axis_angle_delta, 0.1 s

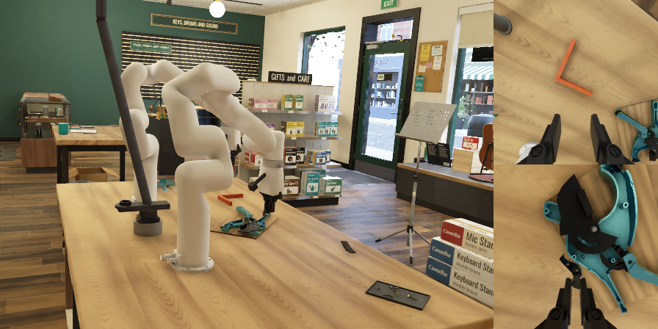R 441 -80 855, -1 0 -100, -28 96 0, 11. L 432 330 961, 0 0 -100, 50 -87 0, 41. Camera -349 -1552 1293, 42 89 -17, 91 -41 6

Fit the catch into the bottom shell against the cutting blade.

right position: 0.0 1.1 -2.8; rotation: -0.15 -0.21 -0.97 0.5; gripper: 0.0
left position: 0.0 0.0 0.0
